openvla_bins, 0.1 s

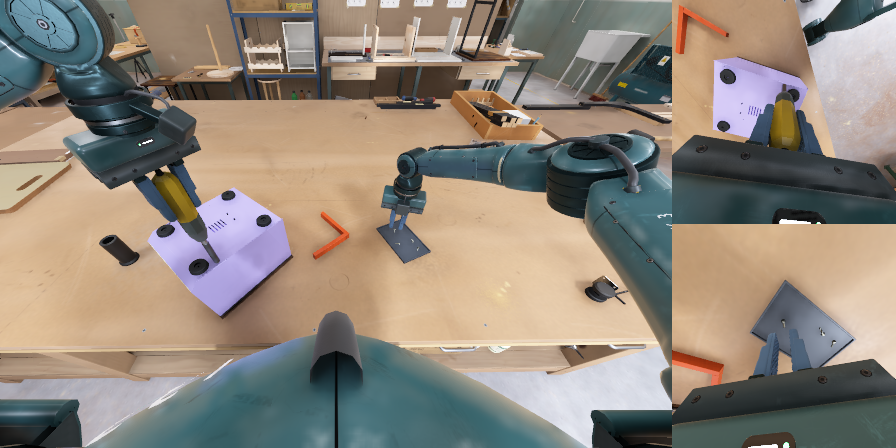R 184 0 682, 0 69 72, 97 19 -18, 17. L -236 -28 340, 0 70 72, -56 59 -58, 29. Base. Head 0 46. Camera 537, 0 -69 -72

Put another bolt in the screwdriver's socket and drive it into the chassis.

128 128 128 128 128 128 39 128 129 129 128 128 128 0 128 128 128 128 128
